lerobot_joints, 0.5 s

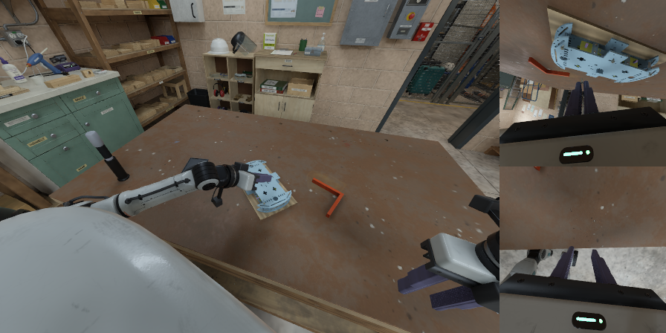R joints 105 51 -108 120 -85 80 62, 386 -205 143, 0 0 -100, 9 -100 0, 44. L joints 5 51 -21 121 31 -44 -139, 533 225 102, 78 -32 -54, 19 94 -29, 6. Torso joints 343. Base. Head 33 43. Camera 139 45 558, 61 40 -68, 54 -84 0
{"right_j1.pos": 104.6, "right_j2.pos": 50.8, "right_j3.pos": -108.3, "right_j4.pos": 120.3, "right_j5.pos": -85.4, "right_j6.pos": 79.7, "right_j7.pos": 62.5, "right_grip.pos": 34, "left_j1.pos": 4.6, "left_j2.pos": 50.5, "left_j3.pos": -21.1, "left_j4.pos": 121.2, "left_j5.pos": 31.2, "left_j6.pos": -43.8, "left_j7.pos": -138.6, "left_grip.pos": 5, "t1.pos": 343.3, "forward.pos": 0.0, "left.pos": 0.0, "turn_left.pos": 0.0, "pan.pos": 33.0, "tilt.pos": 43.0}

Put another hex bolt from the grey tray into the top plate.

{"right_j1.pos": 104.5, "right_j2.pos": 50.8, "right_j3.pos": -108.3, "right_j4.pos": 120.3, "right_j5.pos": -85.6, "right_j6.pos": 79.6, "right_j7.pos": 62.5, "right_grip.pos": 34, "left_j1.pos": 2.7, "left_j2.pos": 36.4, "left_j3.pos": -28.6, "left_j4.pos": 116.1, "left_j5.pos": 3.7, "left_j6.pos": -31.0, "left_j7.pos": -147.1, "left_grip.pos": 0, "t1.pos": 344.4, "forward.pos": 0.0, "left.pos": 0.0, "turn_left.pos": 0.0, "pan.pos": 33.0, "tilt.pos": 43.0}
